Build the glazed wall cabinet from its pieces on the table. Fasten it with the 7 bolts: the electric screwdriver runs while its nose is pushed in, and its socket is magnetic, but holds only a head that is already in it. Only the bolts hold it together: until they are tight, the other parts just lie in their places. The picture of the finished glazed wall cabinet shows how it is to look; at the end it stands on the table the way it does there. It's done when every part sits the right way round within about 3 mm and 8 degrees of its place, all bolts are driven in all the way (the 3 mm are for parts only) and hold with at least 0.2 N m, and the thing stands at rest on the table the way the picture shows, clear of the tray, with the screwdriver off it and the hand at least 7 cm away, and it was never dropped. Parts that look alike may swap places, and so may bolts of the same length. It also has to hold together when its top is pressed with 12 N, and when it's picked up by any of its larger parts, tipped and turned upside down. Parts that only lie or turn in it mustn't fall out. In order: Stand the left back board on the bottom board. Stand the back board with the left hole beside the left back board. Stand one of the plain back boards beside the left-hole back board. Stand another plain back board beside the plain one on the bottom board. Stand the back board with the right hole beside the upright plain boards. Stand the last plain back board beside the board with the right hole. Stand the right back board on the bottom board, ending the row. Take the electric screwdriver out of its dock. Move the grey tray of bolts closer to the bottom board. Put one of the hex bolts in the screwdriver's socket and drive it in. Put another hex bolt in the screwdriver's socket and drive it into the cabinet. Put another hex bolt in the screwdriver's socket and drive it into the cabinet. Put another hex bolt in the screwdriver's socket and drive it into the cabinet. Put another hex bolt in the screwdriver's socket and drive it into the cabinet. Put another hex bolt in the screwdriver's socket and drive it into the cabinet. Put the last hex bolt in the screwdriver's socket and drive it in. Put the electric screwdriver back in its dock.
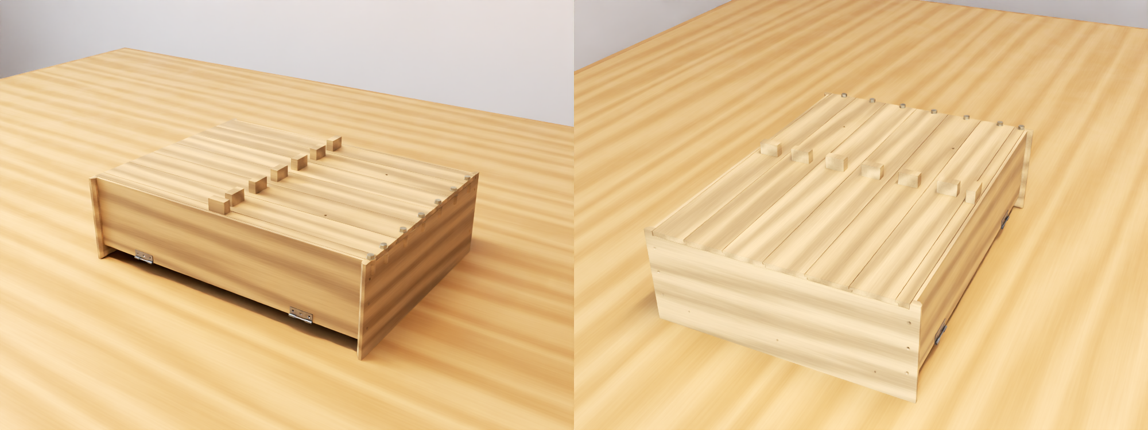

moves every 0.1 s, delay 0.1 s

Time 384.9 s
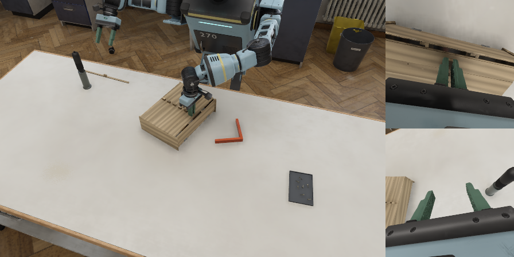C548 R391706569476571434407504538064e400699676 L497757499501600500440500420006e569687520

hold
hold
hold
R499505502501500500500 L500496500
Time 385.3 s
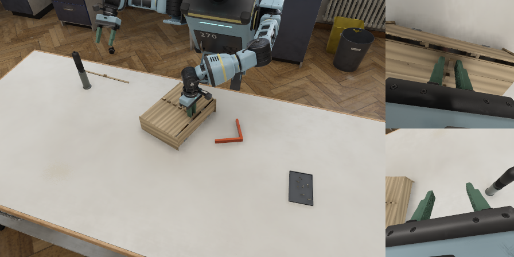C548 R391706569476571434407504538064e400699676 L497757499501600500440500420021e569687520

R497512507503500499500 L500489499
R494521513506500498500e505508508 L502478499500499500500
R490530519508500498500 L508469500499497500500
R488535522509500497500 L518466501498493501500
